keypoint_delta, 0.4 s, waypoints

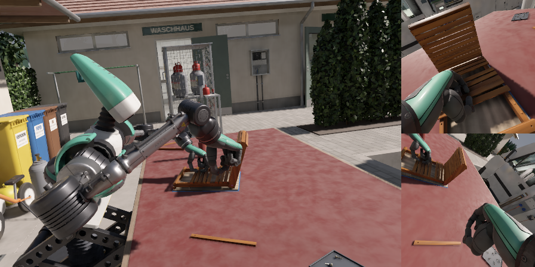R 35 287 713, 0 100 0, 67 0 74, 0, tips 17 39 105, 19 50 107, 7 44 66, -10 41 59, -21 40 53. L -45 445 1145, -5 94 -34, -99 0 14, 2, tips 17 -33 107, 18 -57 108, 7 -44 66, -10 -41 59, -21 -40 54. Base. Camera 481, -2 22 97, 100 9 0

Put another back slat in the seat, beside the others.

R500500500497500497503500503t500502499i500499499m500500500r500500500l500500500 L500499499502500500493500500t500497499i501504498m500500500r500500500l500500500 B500500500
